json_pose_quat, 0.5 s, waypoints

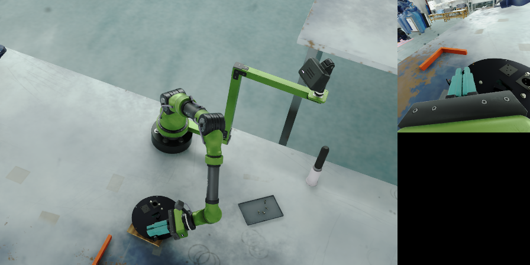R 457 124 810, 46 -81 -36, -87 -50 1, 6. Camera 1297 494 2383, -64 -19 -75, -37 92 9
{"arm": {"position": [0.457, 0.124, 0.810], "rotation": [0.287, 0.714, -0.410, 0.489], "gripper": 0.006}}

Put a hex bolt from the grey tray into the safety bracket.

{"arm": {"position": [0.457, 0.124, 0.808], "rotation": [0.286, 0.715, -0.410, 0.489], "gripper": 0.005}}
